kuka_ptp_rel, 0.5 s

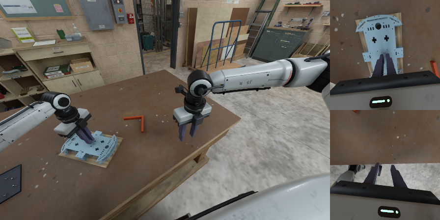R joints 104 51 -108 120 -86 79 63, 386 -205 143, 0 0 -100, 9 -100 0, 44. L joints 69 33 -71 69 72 -90 92, 566 249 57, -1 0 -100, 86 -50 -1, 10. Torso joints 346. Base. Head -18 43. Camera 149 -26 560, 70 -23 -68, -31 -95 0

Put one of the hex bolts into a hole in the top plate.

L: PTP_REL {A1 -0.06, A2 0.21, A3 0.02, A4 0.21, A5 0.05, A6 -0.01, A7 -0.47}
SET_head({pan 3.64, tilt -0.02})
